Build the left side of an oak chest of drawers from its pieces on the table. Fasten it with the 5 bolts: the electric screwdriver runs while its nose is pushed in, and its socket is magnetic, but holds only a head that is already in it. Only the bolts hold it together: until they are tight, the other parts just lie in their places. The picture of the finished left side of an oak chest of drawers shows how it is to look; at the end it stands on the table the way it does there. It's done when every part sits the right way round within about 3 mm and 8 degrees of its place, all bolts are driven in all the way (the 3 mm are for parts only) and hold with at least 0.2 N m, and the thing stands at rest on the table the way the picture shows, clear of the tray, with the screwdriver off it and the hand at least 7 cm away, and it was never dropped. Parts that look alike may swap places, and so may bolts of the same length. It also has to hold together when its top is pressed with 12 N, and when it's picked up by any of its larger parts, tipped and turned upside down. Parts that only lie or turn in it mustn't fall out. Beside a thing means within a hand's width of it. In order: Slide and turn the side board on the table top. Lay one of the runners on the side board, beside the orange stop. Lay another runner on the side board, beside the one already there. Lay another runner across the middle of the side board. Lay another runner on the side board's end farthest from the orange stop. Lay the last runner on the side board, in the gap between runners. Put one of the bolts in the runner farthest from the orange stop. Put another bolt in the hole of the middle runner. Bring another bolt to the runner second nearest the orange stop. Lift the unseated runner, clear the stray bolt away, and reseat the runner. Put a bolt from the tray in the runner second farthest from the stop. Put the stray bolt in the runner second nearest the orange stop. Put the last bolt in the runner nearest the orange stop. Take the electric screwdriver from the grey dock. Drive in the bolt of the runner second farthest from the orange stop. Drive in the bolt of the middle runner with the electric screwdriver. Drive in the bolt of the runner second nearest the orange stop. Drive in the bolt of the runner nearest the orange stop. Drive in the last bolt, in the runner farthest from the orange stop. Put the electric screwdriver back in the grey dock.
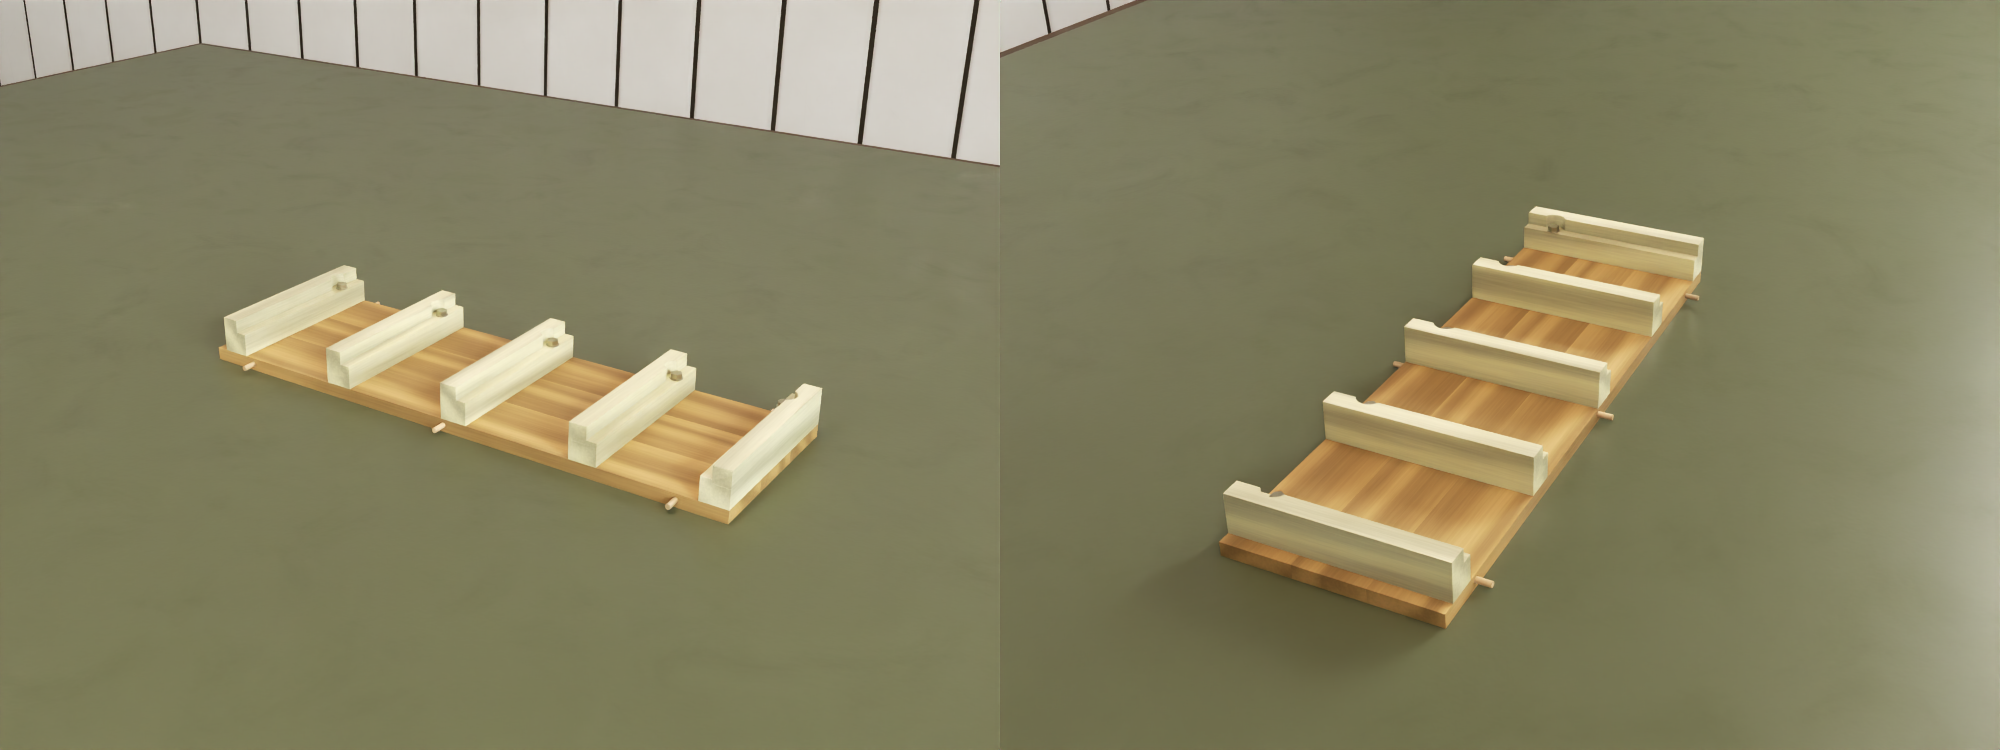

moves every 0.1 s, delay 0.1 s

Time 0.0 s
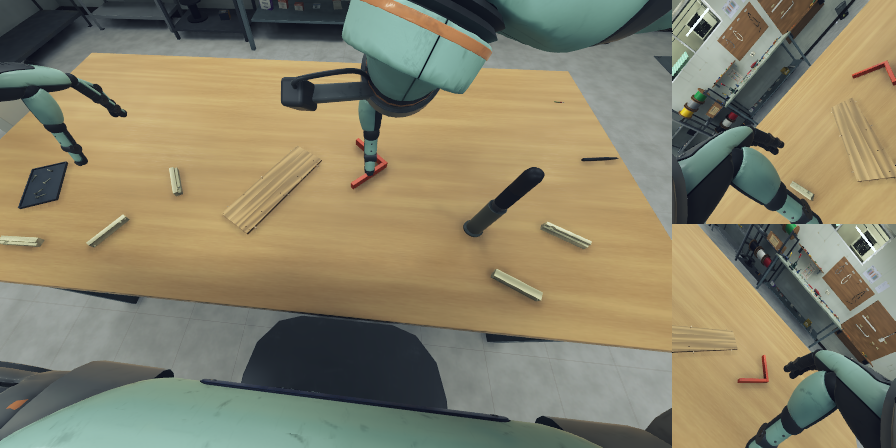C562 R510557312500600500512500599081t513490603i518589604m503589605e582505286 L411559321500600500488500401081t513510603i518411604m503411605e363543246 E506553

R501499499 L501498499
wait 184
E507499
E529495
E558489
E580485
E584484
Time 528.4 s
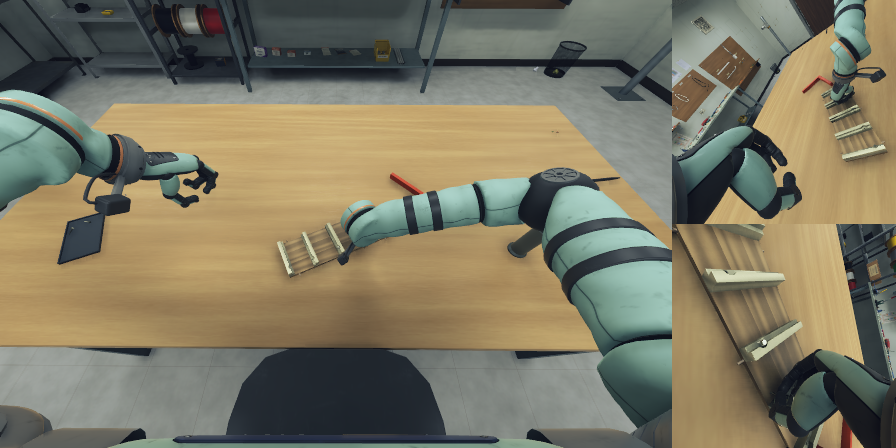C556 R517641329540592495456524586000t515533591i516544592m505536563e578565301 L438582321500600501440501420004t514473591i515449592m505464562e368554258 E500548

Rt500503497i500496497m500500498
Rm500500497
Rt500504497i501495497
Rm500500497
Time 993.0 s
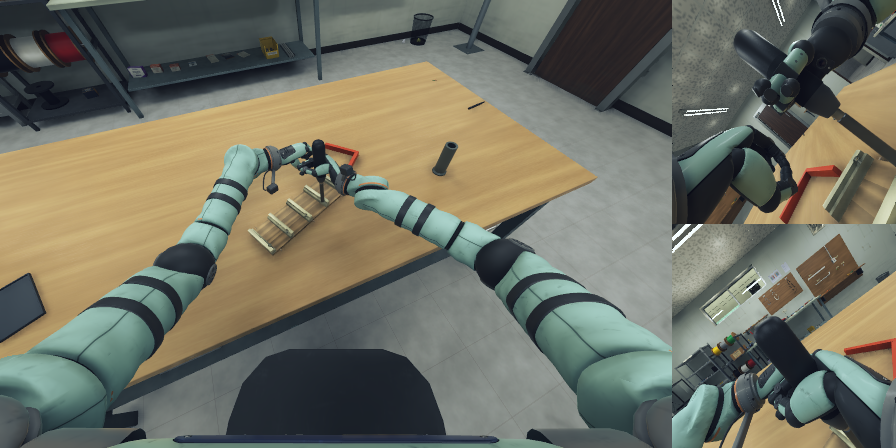C556 R478605365401511505506504600000t512535600i518533602m503525597e572593289 L484619385551578536431562462000t515465590i516456591m505464558e433596291 E500548

hold
hold
R501504499
hold
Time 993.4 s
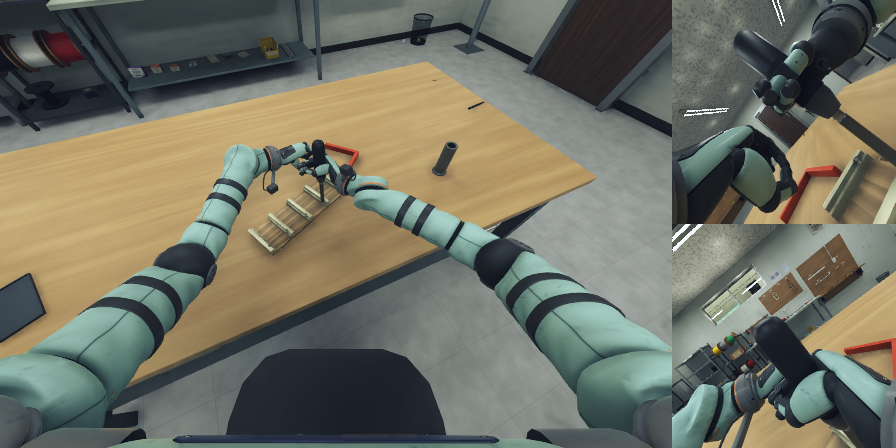C556 R478605365401511505506504600000t512535600i518533601m503525597e572593289 L484619385551578536431562462000t515465590i516456591m505464558e433596291 E500548

R500504498
hold
R500504499
hold
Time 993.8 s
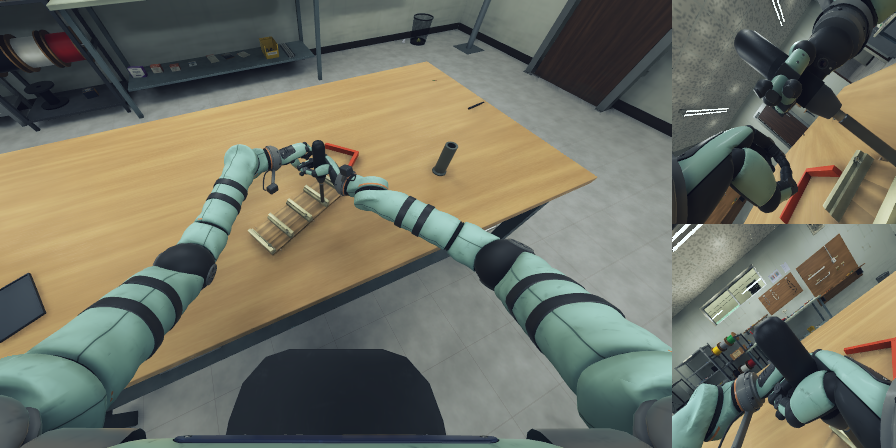C556 R478605365401511505506504600000t512535600i518533601m503525597e572593289 L484619385551578536431562462000t515465590i516456591m505464558e433596291 E500548

hold
R501504499
hold
hold
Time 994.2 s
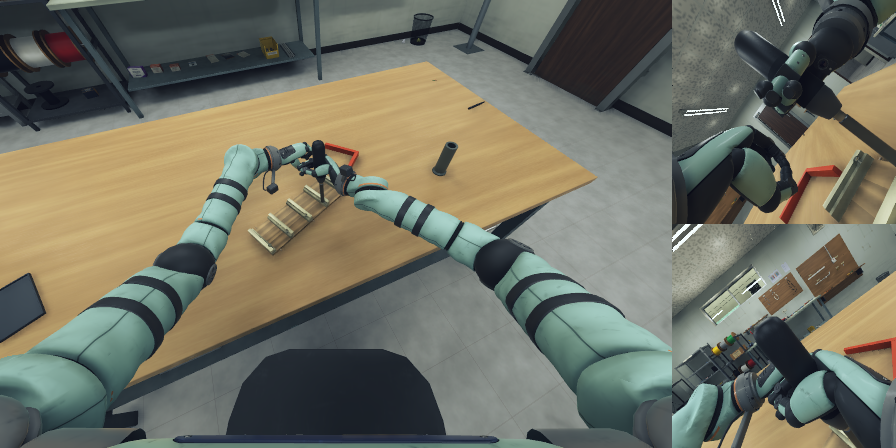C556 R478605365401511505505504600000t512535600i518533601m503525597e572593289 L484619385551578536431562462000t515465590i516456591m505464558e433596291 E500548

hold
hold
hold
hold
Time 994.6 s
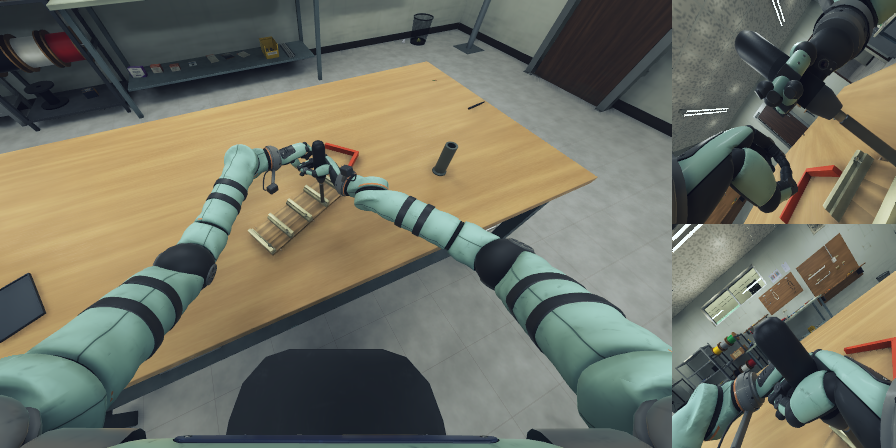C556 R478605365401511505505504600000t512535600i518533602m503525597e572593289 L484619385551578536431562462000t515465590i516456591m505464558e433596291 E500548

hold
hold
hold
hold
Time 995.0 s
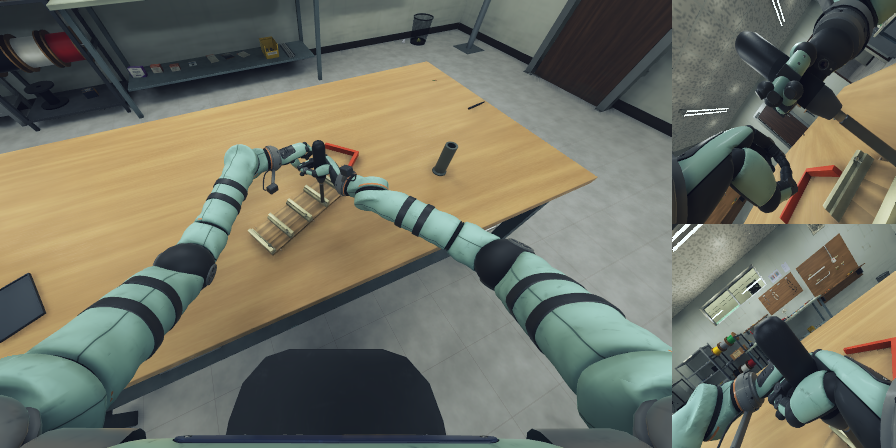C556 R478605365401511505505504600000t512535600i518533601m503525597e572593289 L484619385551578536431562462000t515465590i516456591m505464558e433596291 E500548

hold
hold
hold
hold
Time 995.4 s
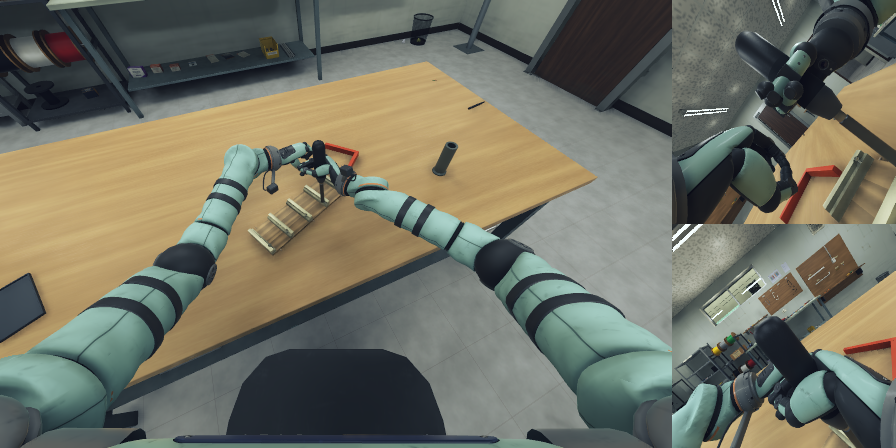C556 R478605365401511505506504600000t512535600i518533601m503525597e572593289 L484619385551578536431562462000t515465590i516456591m505464558e433596291 E500548

R500502499
R500500499
R500498498
R499498496501499501500
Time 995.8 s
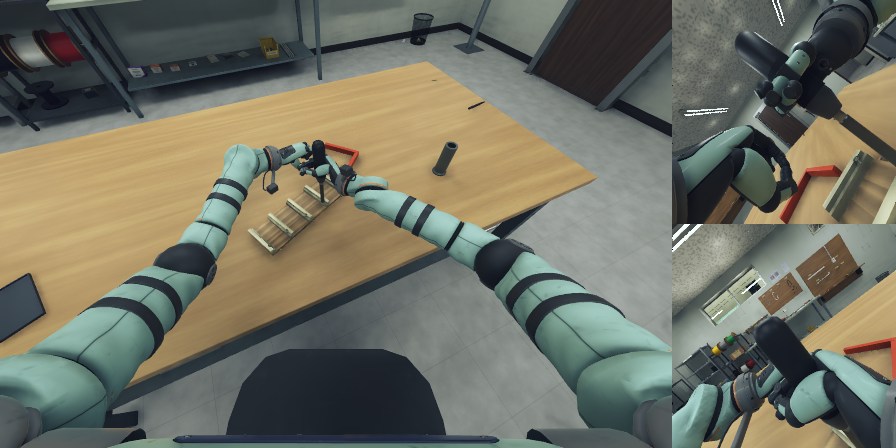C556 R478605365401511505506504600000t512535600i518533601m503525597e572593289 L484619385551578536431562462000t515465590i516456591m505464558e433596291 E500548

R498498493504499500500
R497499490508500498500
R496501488510500497500
R495502486510500497500
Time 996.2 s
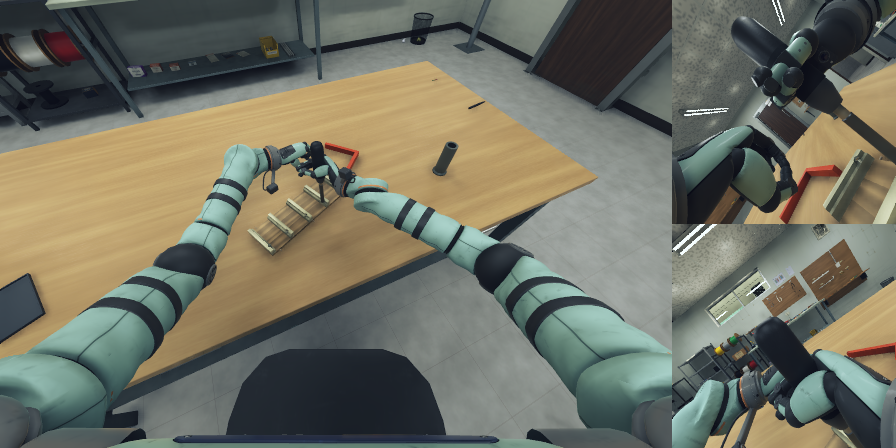C556 R477604362401513505505498600000t512535600i518533601m503525597e572596286 L484619385551578536431562462000t515465590i516456591m505464558e433596290 E500548

R494503485511500497500
R495504485511500496500
R495504486511500496500
R495503487511500497500
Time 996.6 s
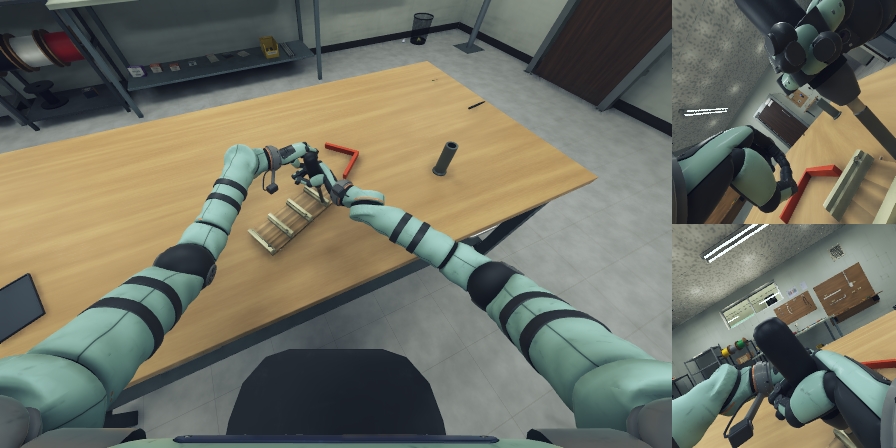C556 R475606357402518508504482598000t512535600i518533601m503525597e570602281 L484619385551578536431562462000t515465590i516456591m505464558e433596290 E500548

R496502488509500497500
R496499490506500498500
R497496493503500499500
R499494495
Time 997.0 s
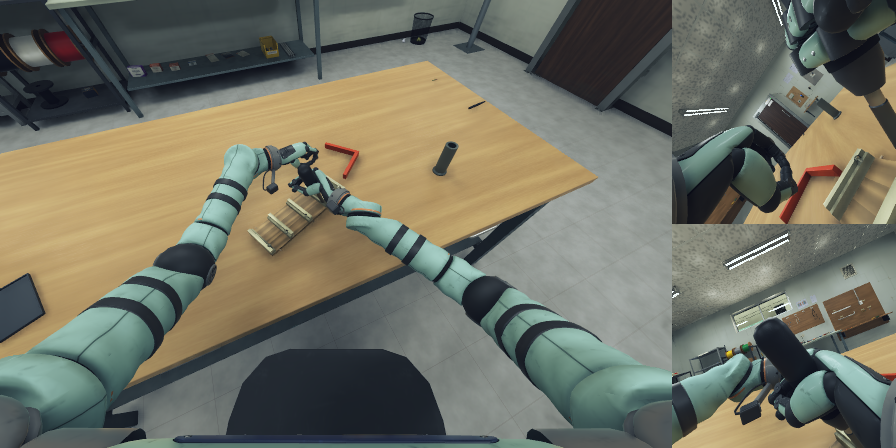C556 R473607352403522510503469595000t512535600i517532601m503525597e568607276 L484619384551579535431562462000t515465590i516456591m505464558e433596290 E500548

R499494497501500500500
R500496498
hold
hold
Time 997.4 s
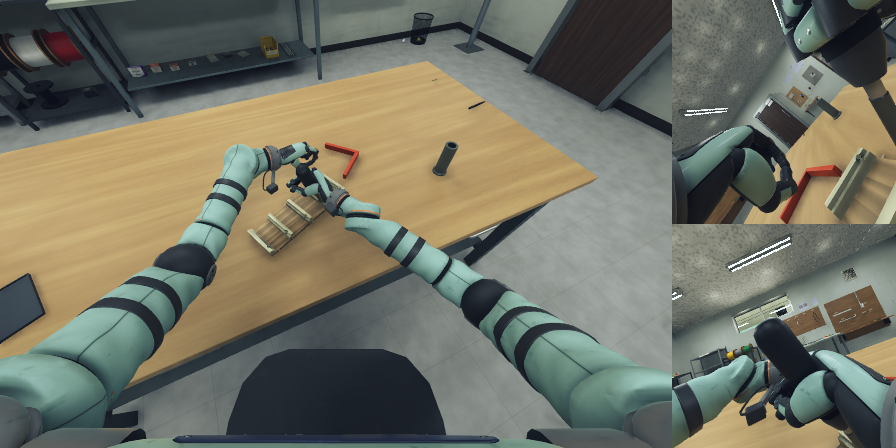C556 R472606351403522511503468595000t512535600i517532601m503525597e568607275 L484619385551578536431562462000t515465590i516456591m505464558e433596290 E500548

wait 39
Ri490480483
hold
hold
hold
hold
hold
hold
hold
hold
hold
hold
hold
hold
hold
hold
hold
hold
hold
hold
hold
hold
hold
hold
hold
hold
hold
hold
hold
hold
hold
hold
hold
hold
hold
hold
hold
R500496498
R500494498
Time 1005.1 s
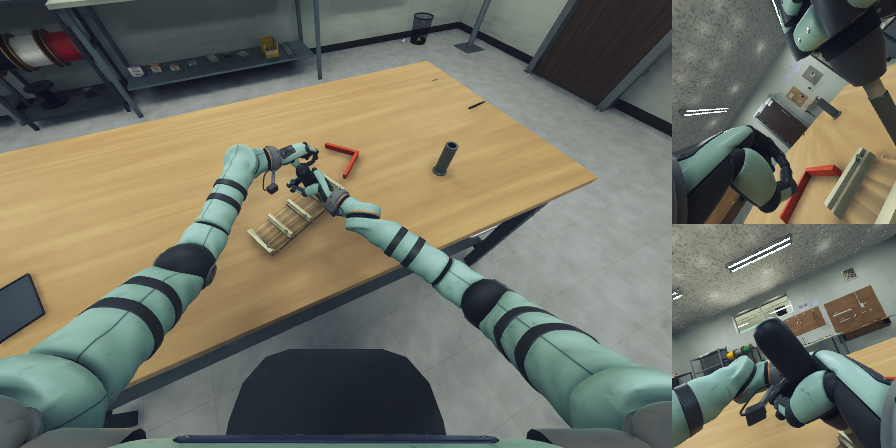C556 R472606351403522511503468595000t512535600i517532601m503525597e568607275 L484619384551579535431562462000t515465590i516456591m505464558e433596290 E500548

R501491499
R502487499 L500498499499499500500
R503485503498502501500 L500499500498497499500
R506485508497504502500 L500499501497495499500
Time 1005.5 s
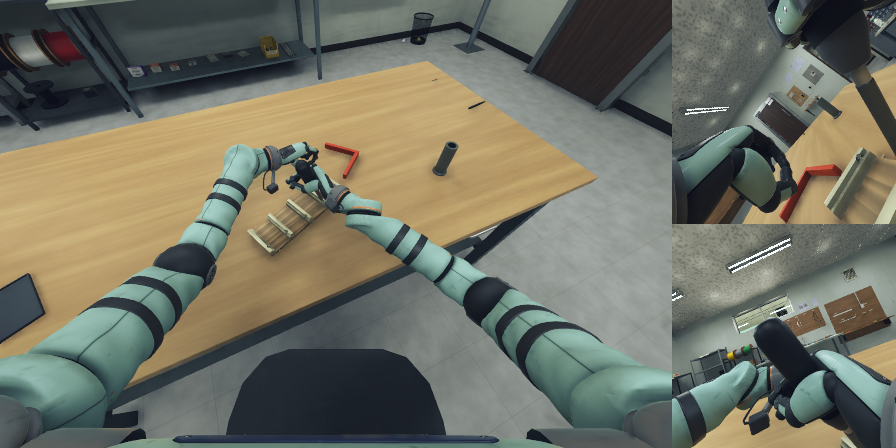C556 R473602351403521511504468595000t512535600i517532601m503525597e569607276 L484619385551579535432562461000t515465590i516456591m505464558e433596290 E500548

R509486513496506503500e498498503 L500500502495492499500
R513488518494508504500 L499501504493489498500
R515490521493510504500 L498502505492487498500
R516491523492511505500 L499502505492486498500
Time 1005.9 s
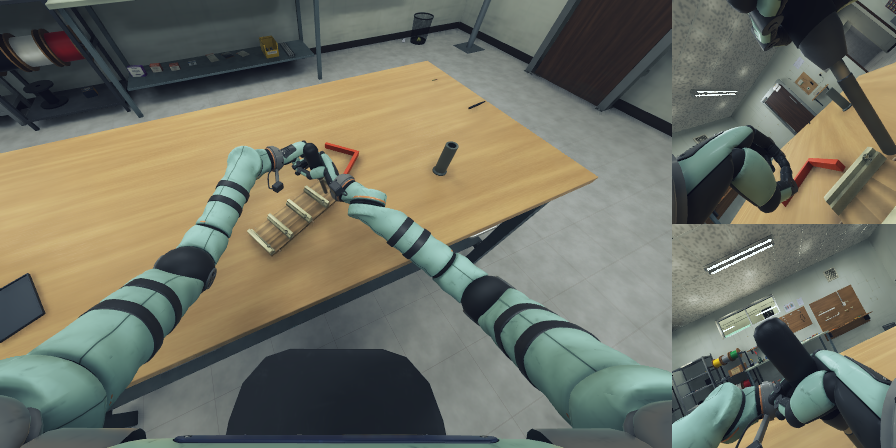C556 R477597359403517519515476596000t512535600i517532601m503525597e568606276 L483620387548581535440559446000t515465590i516456591m505464558e433597289 E500548

R516492524492511505500 L499502505492486498500
R515492525492511505500 L499501505491486498500
R515492525493511505500 L499501505491486499500
R515493524493511504500 L498502505492486498500
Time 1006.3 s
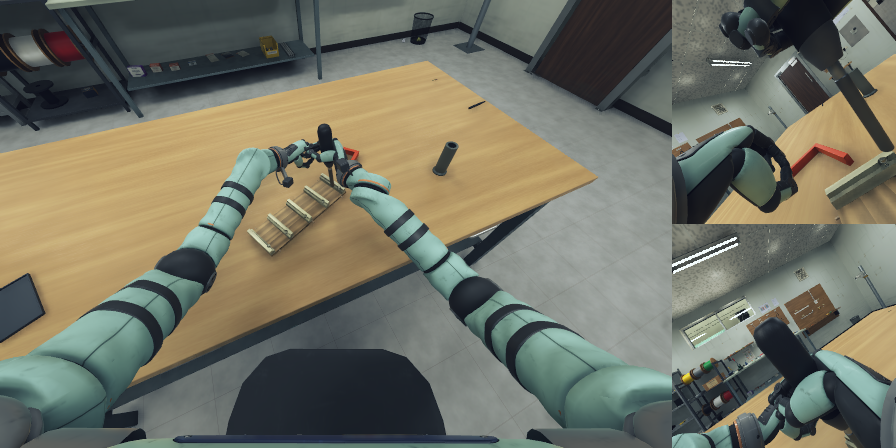C556 R484594370406512533532490594000t512535600i517532601m503525597e562607276 L483622390543584533455551427000t515465590i516456591m505464558e433597289 E500548

R514496521493510504500 L498504505493487498500
R512499517494509504500 L499507503494489499500e506496503
R509504512495507502500 L500509501495492499500
R506507507497505501500 L500511500497495499500
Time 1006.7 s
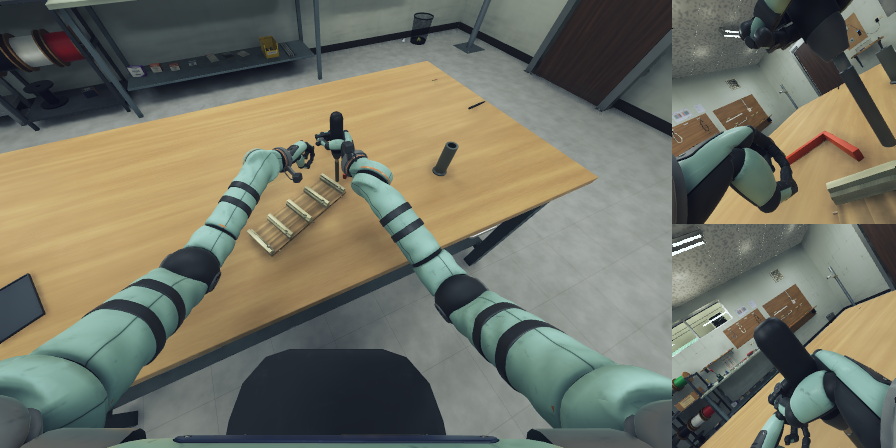C556 R491594380411509544544501590000t512535600i517532601m503525597e556606277 L482626392539587531470544415000t515465590i516456591m505464558e435597289 E500548

R503508503 L500509500
R501506500 L500506499
R500502499 L500503498
hold
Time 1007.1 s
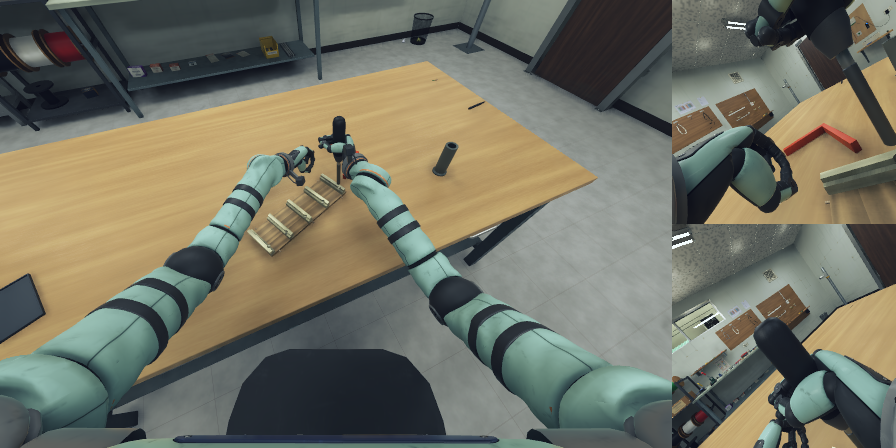C556 R492598382412509547547503588000t512535600i517532601m503525597e553607276 L482631393539587531474543413000t515465590i516456591m505464558e436597289 E500548

hold
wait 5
R500498499499500500500
hold
hold
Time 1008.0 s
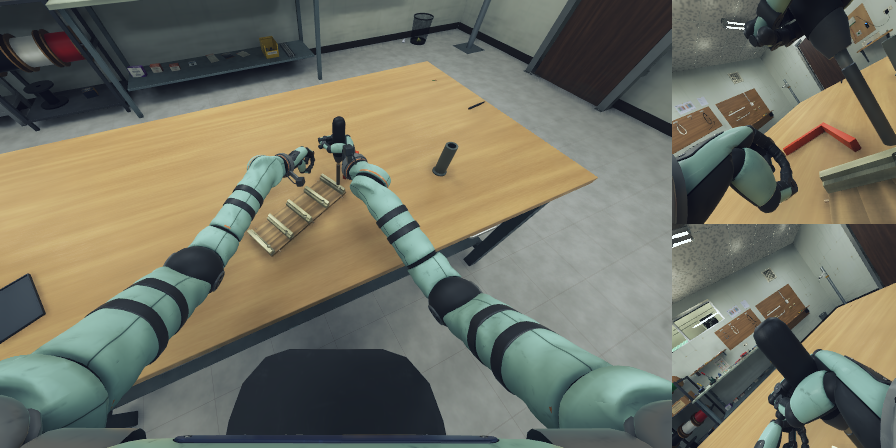C556 R492598382412509547547504588000t512535600i517532601m503525597e553607277 L482631393539587531473543414000t515465590i516456591m505464558e437597289 E500548

hold
Ri490480483
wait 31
R501498498
R501499498
R501501498
R501503498
R501504498
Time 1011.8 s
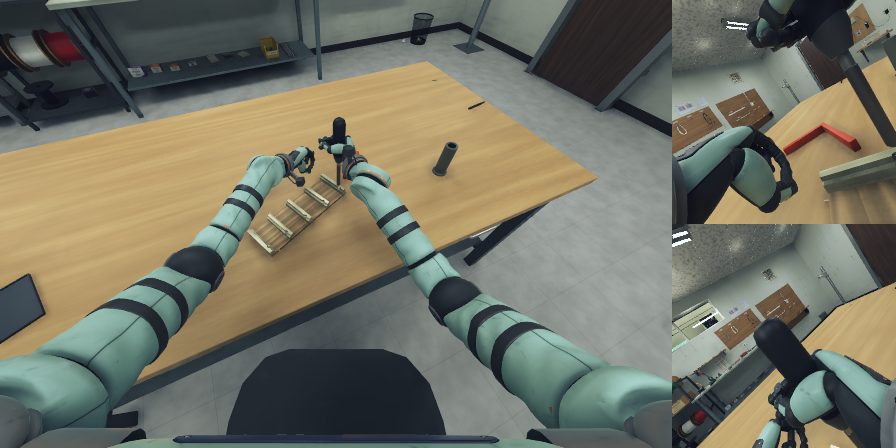C556 R492599382412509547547504588000t512535600i517532601m503525597e553607276 L482631393539587531473543414000t515465590i516456591m505464558e437597289 E500548

R501503499
R501502499
R501501499
R500500498
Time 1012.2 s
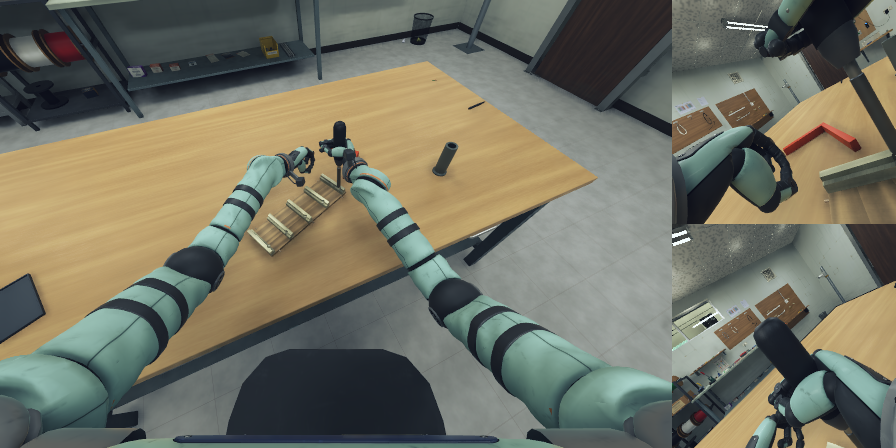C556 R492601382412509547547504588000t512535600i517532601m503525597e553608276 L482631393539587531473543414000t515465590i516456591m505464558e437597289 E500548

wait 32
Ri490480483
hold
hold
hold
hold
hold
hold
hold
hold
hold
R501498499
R502497500
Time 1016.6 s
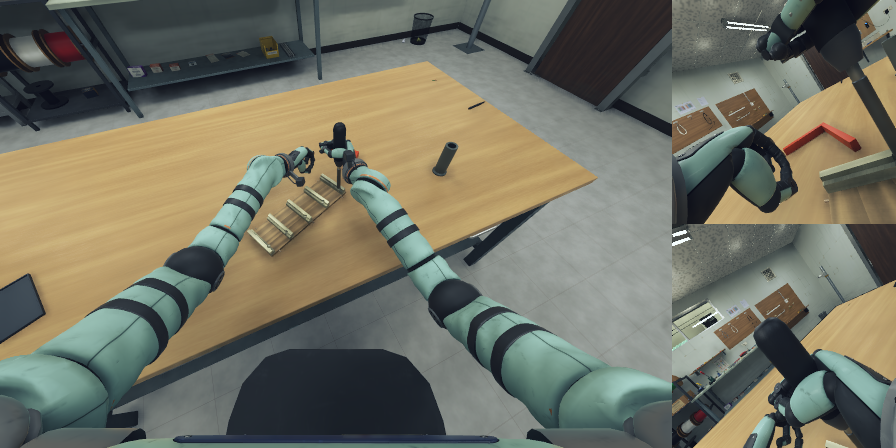C556 R492602382412509547547504588000t512535600i517532601m503525597e553608275 L482631393539587531473543414000t515465590i516456591m505464558e437597289 E500548

hold
hold
hold
R500497499
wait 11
R500499499
R500499498
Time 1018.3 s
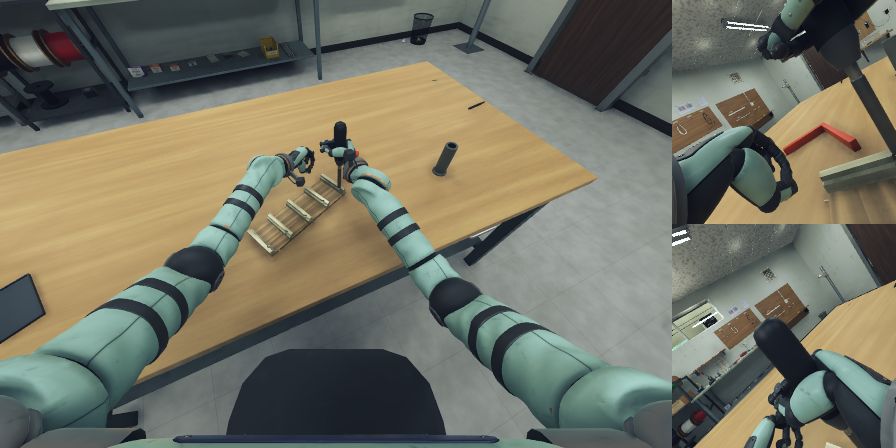C556 R492601382412509547547504588000t512535600i517532601m503525597e553607276 L482631393539587531473543414000t515465590i516456591m505464558e437597289 E500548

R500499498
R500500498
R500501499
R500503499
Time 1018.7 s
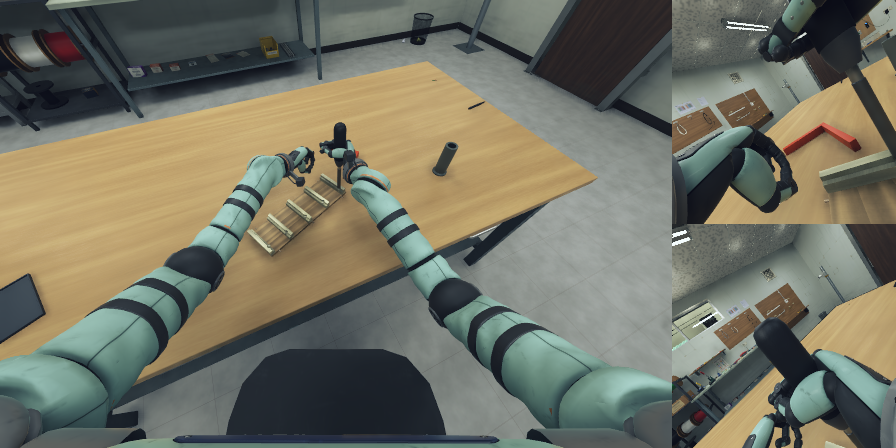C556 R492602382412509547547504588000t512535600i517532601m503525597e553608276 L482631393539587531473543414000t515465590i516456591m505464558e437597289 E500548

R500504499
R501505499
hold
R501502500
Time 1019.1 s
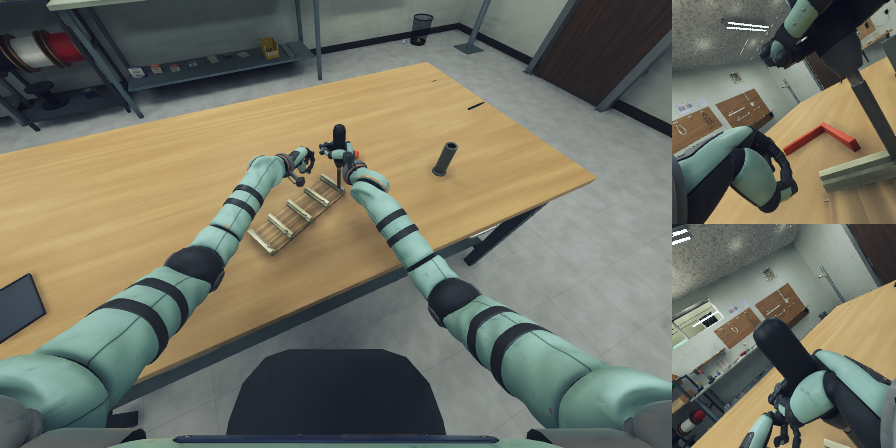C556 R492603382412510547547504588000t512535600i517532601m503525597e553608276 L482631393539587531473543414000t515465590i516456591m505464558e437597290 E500548

hold
R500502499
hold
R501502499
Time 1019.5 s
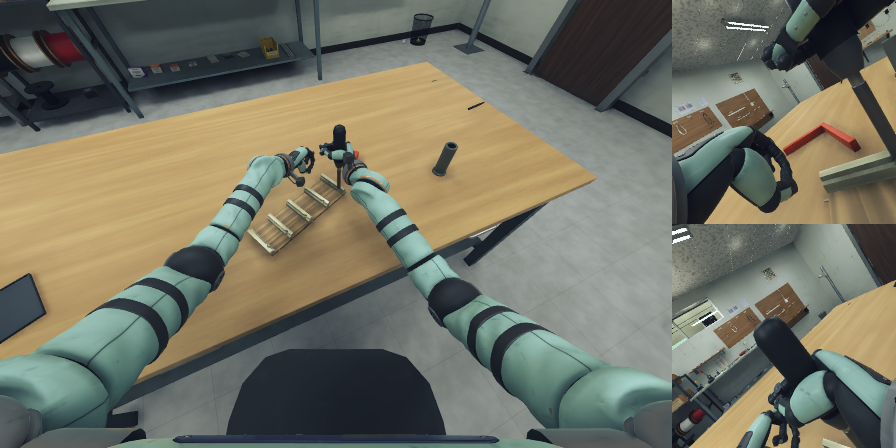C556 R492604382412510546547504588000t512535600i517532601m503525597e553607276 L482631393539587531473543414000t515465590i516456591m505464558e437597290 E500548

hold
R501502499
R501503499
hold
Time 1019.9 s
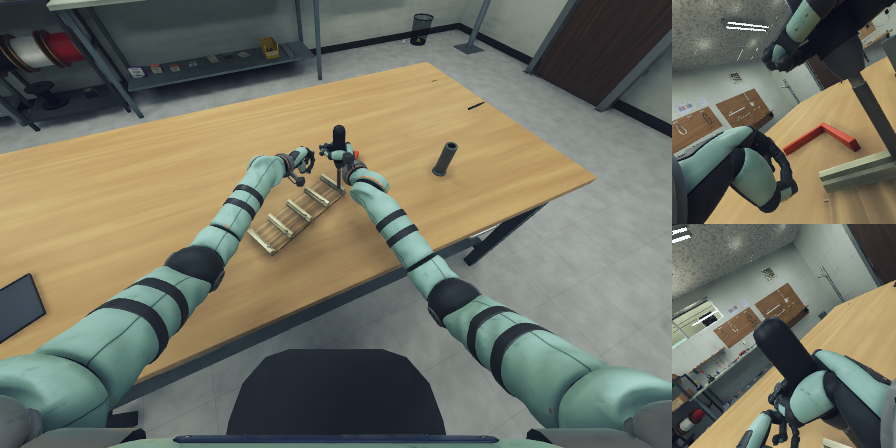C556 R492604382412510546547504588000t512535600i517532601m503525597e553607276 L482631393539587531473543414000t515465590i516456591m505464558e437597290 E500548

hold
R502502499
hold
R501503499
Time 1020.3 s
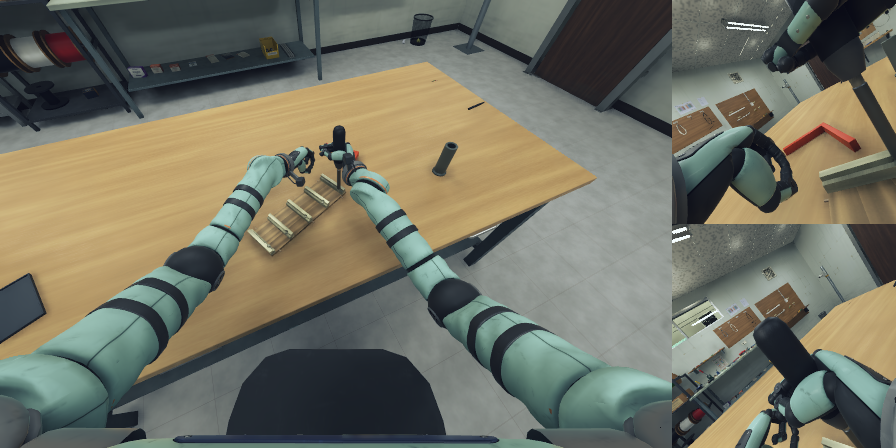C556 R492604382412511546547504588000t512535600i517532601m503525597e553608276 L482631393539587531473543414000t515465590i516456591m505464558e437597290 E500548

hold
hold
R501503500
hold
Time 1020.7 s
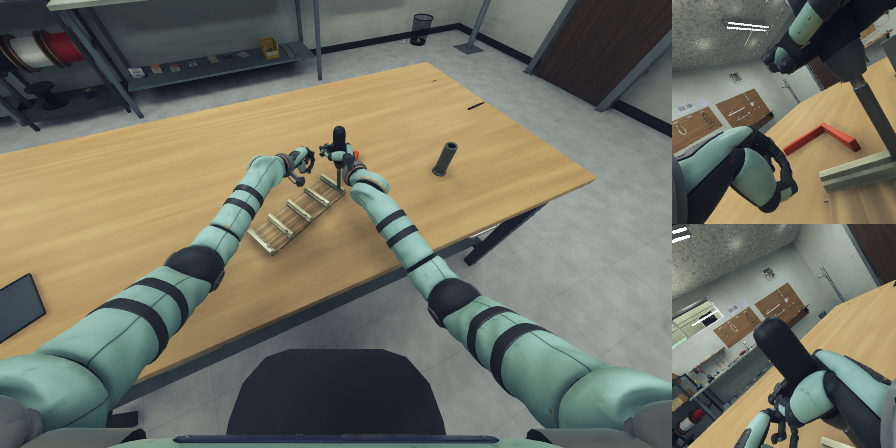C556 R492604382412511546547504588000t512535600i517532601m503525597e553608276 L482631393539587531473543414000t515465590i516456591m505464558e437597290 E500548

hold
R501503500
R501504500
hold
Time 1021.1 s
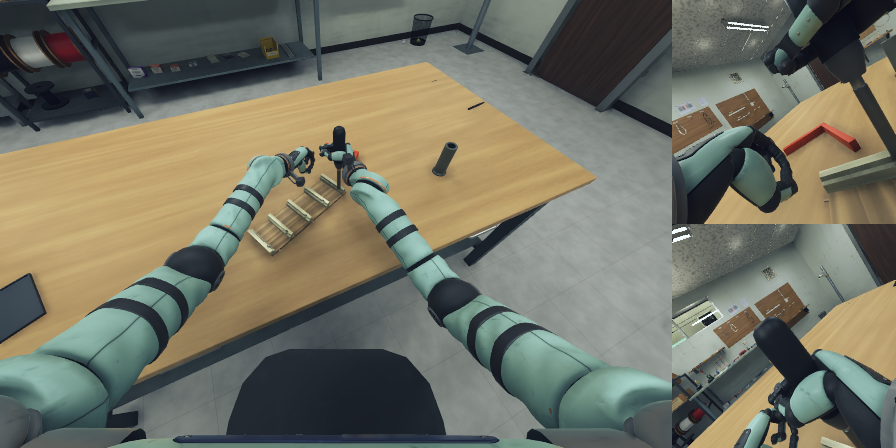C556 R492605382412511546547504588000t512535600i517532601m503525597e553607277 L482631393539587531473543414000t515465590i516456591m505464558e437597290 E500548

hold
hold
R502504499
R502504499
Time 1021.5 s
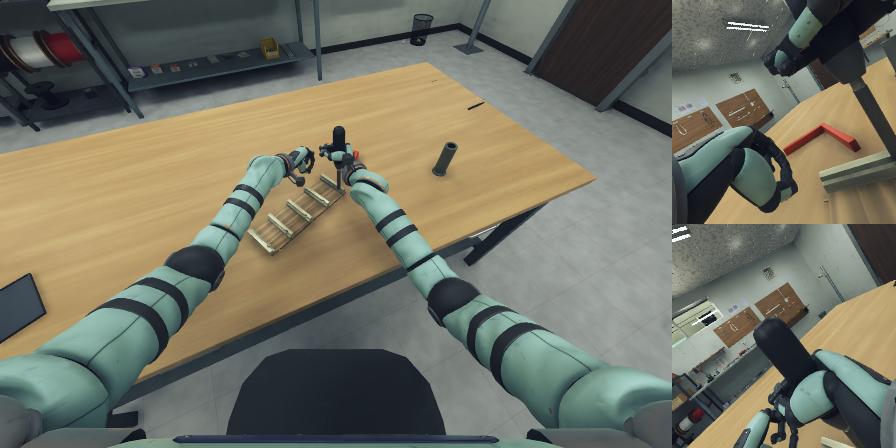C556 R492605383412511546547504588000t512535600i517532601m503525597e552607277 L482631393539587531473543414000t515465590i516456591m505464558e437597290 E500548

hold
R501505500
hold
hold
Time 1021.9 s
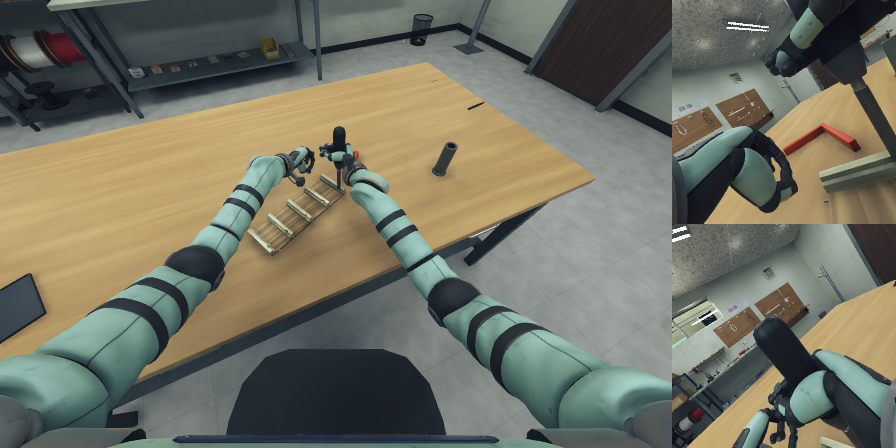C556 R492605383412511546547504588000t512535600i517532601m503525597e552607277 L482631393539587531473543414000t515465590i516456591m505464558e437597290 E500548

hold
hold
R501505499
R501506499
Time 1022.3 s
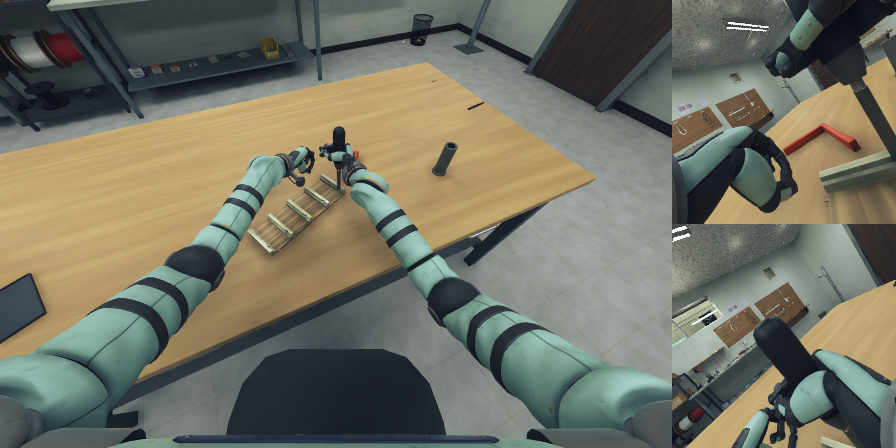C556 R492605383412511546547504588000t512535600i517532601m503525597e552607277 L482631393539587531473543414000t515465590i516456591m505464558e437597290 E500548

hold
hold
R502506501
hold
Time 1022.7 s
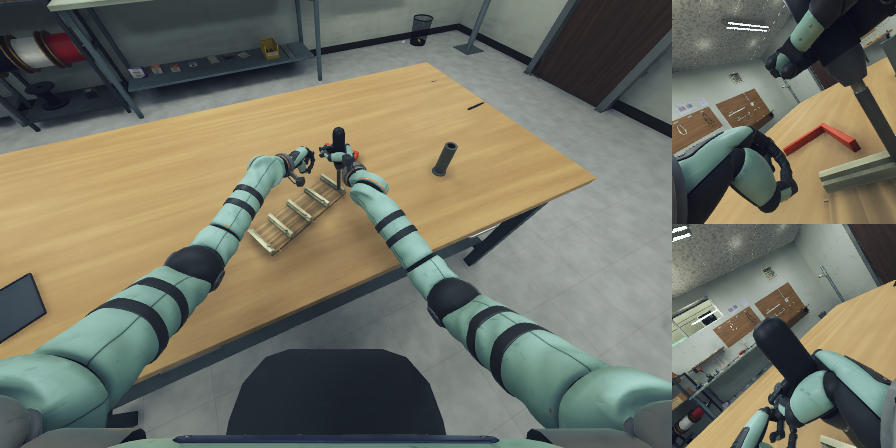C556 R492605383412511546547504588000t512535600i517532601m503525597e552607277 L482631393539587531473543414000t515465590i516456591m505464558e437597291 E500548

hold
R502506499t505523487i495490494
hold
Rt505522488
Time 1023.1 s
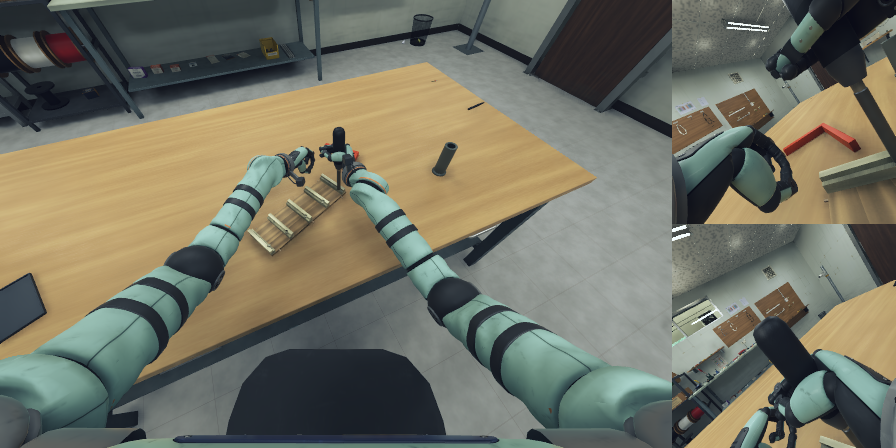C556 R492605383412511546547504588000t512536600i518533602m503525597e552607277 L482631393539587531473543414000t515465590i516456591m505464558e437597291 E500548

Rt505519490i493486492
hold
Ri493485491
hold
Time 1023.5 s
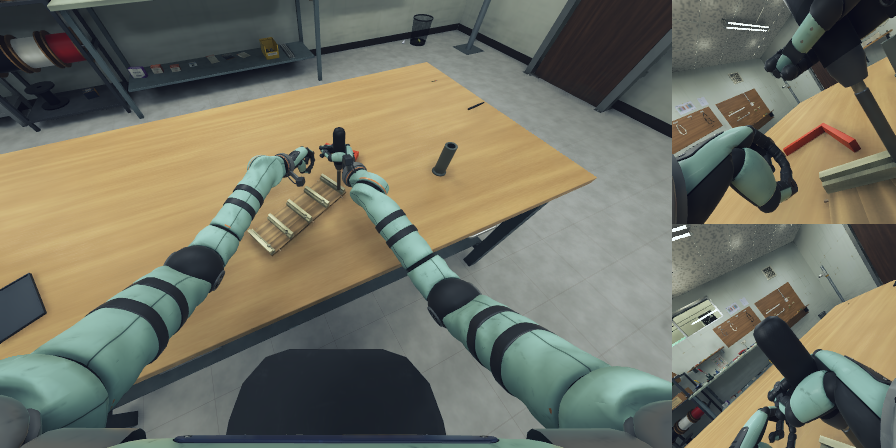C556 R492606383412511546547504588000t512537599i519536603m503525597e552607277 L482631393539587531473543414000t515465590i516456591m505464558e437597291 E500548

Ri492484490
hold
hold
hold
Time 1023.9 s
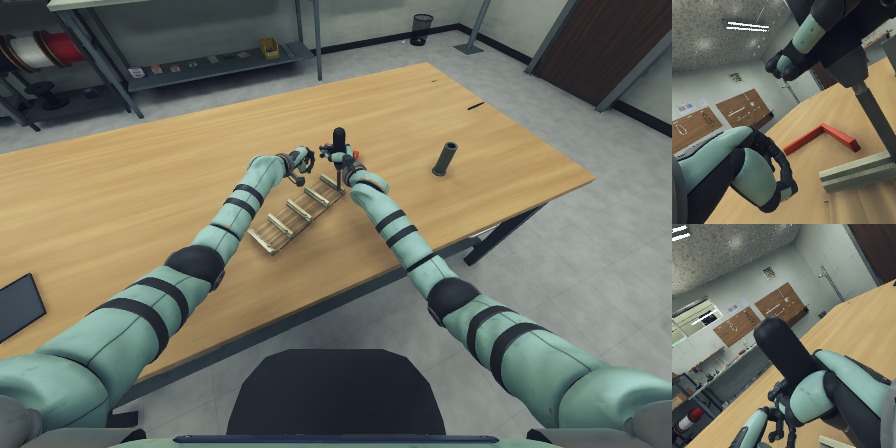C556 R492606383412511546547504588000t512537599i519536603m503525597e552607277 L482631393539587531473543414000t515465590i516456591m505464558e437597291 E500548

hold
hold
Rt505518491i492484490
hold
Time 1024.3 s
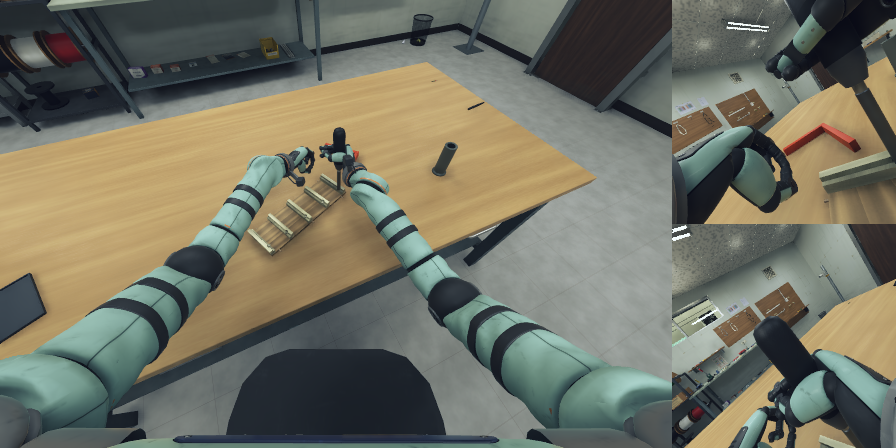C556 R492606383412511546547504588000t512537599i519535603m503525597e553607277 L482631393539587531473543414000t515465590i516456591m505464558e437597291 E500548

Ri492483489
hold
hold
R501504500t506518491
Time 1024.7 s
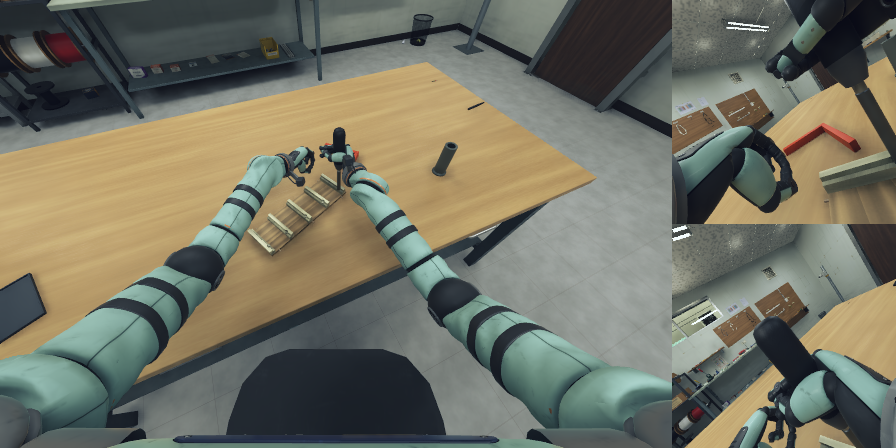C556 R492606383412511546547504588000t512537599i519535603m503525597e552607277 L482631393539587531473543414000t515465590i516456591m505464558e437597291 E500548

R501503500
R502500499
R501498498
R500497497503500500500
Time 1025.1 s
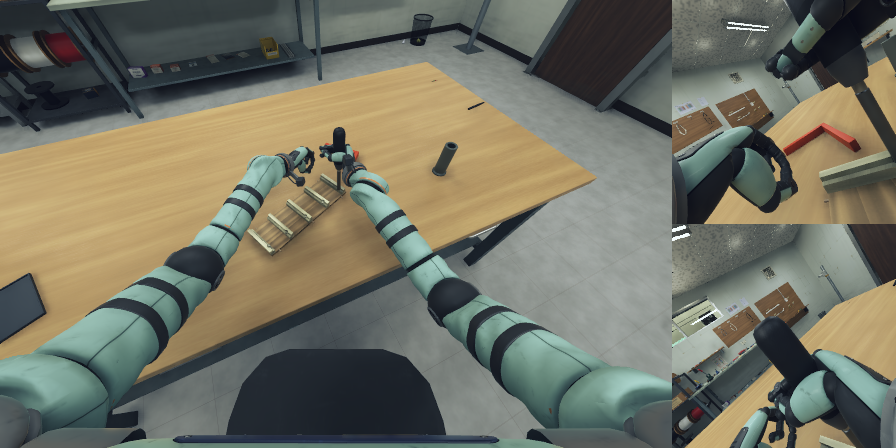C556 R492605382412511546547504588000t512537599i519535603m503525597e552608276 L482631393539587531473543414000t515465590i516456591m505464558e437597290 E500548

R499497495505500499500i492483488
R496498491507500498500
R494500487510500496500
R493501485511500495500
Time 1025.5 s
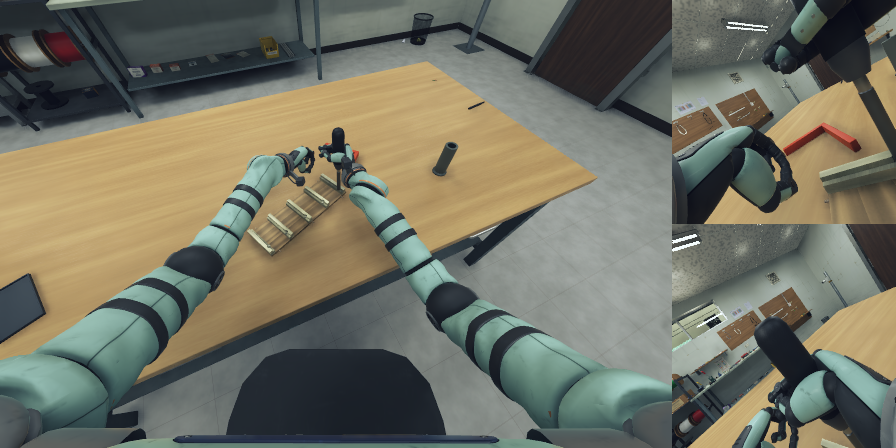C556 R491604380412510547547497588000t512537599i518534602m503525597e551609274 L482631393539587531473543414000t515465590i516456591m505464558e437597290 E500548

R493502485511500494500
R493502486512500494500
R493503486512500495500
R493502487510500495500
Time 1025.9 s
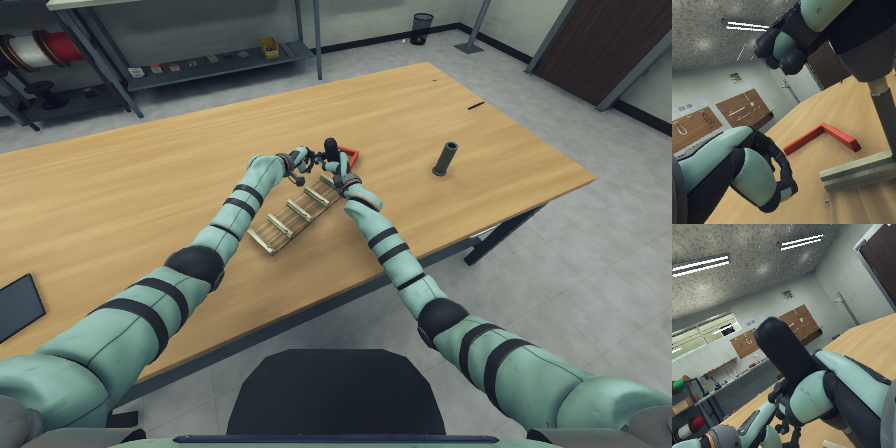C556 R488605374413511549546478586000t511537599i518534602m503525597e547613267 L482631393539587531473543414000t515465590i516456591m505464558e437597290 E500548

R494501488508500496500
R496497491506499498500
R498494494i492483488
R499494497
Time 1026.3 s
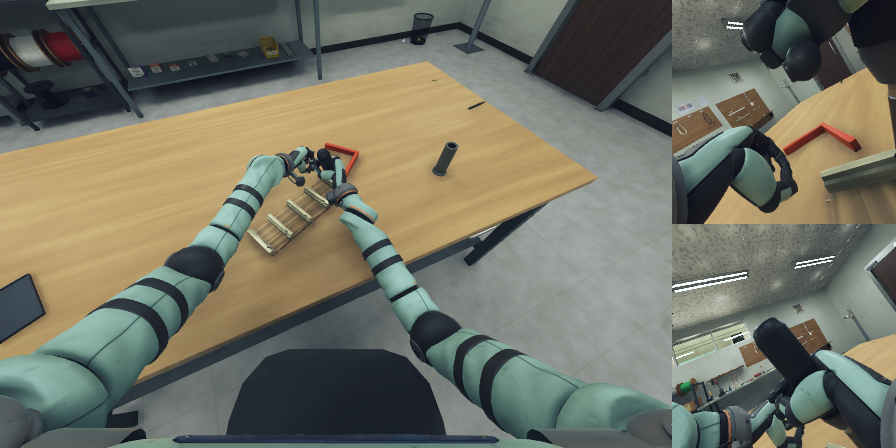C556 R485606370414510550544465583000t511537599i518534602m503525597e544615263 L482631393539587531473543414000t515465590i516456591m505464558e437597290 E500548

R500495498t507518491
hold
hold
hold
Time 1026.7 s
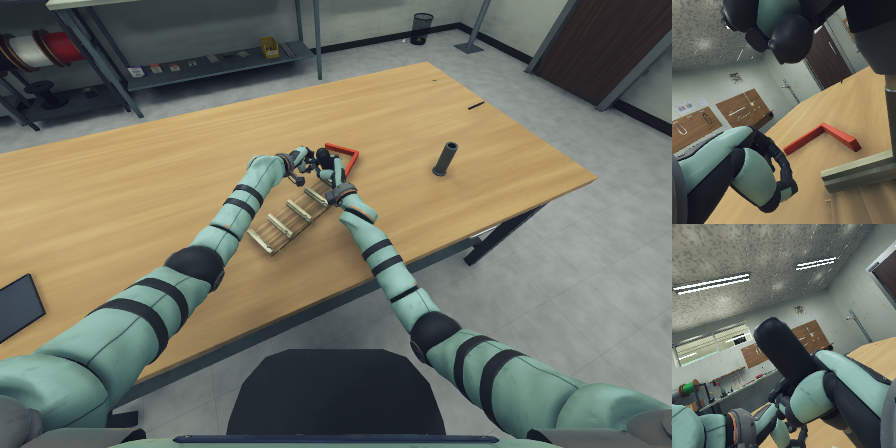C556 R485605369414509550544465583000t512537599i518534602m503525597e544615263 L482631393539587531473543414000t515465590i516456591m505464558e437597290 E500548

hold
Rt507517492
hold
R500498499500500499500i491482487
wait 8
Ri491482486
hold
Rt508517492
hold
hold
hold
hold
Ri491482487
hold
hold
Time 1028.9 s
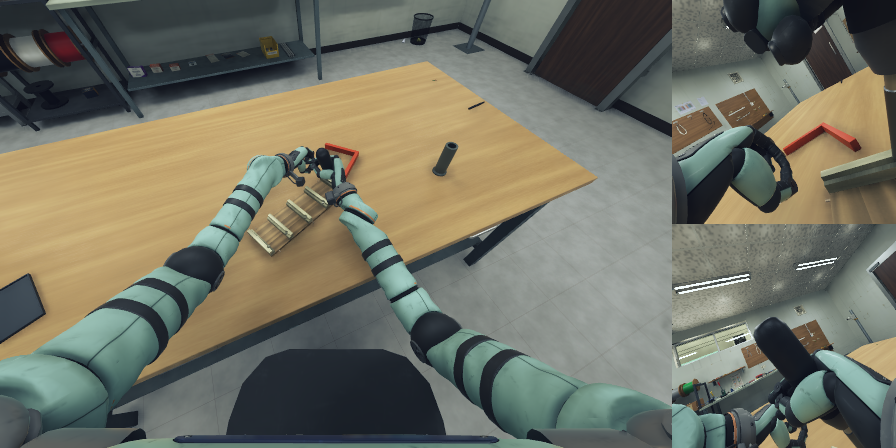C556 R485605369414510550544465583000t512537600i518534602m503525597e544615263 L482631393539587531473543414000t515465590i516456591m505464558e437597290 E500548

hold
Ri490481485
hold
hold
hold
Ri491482486
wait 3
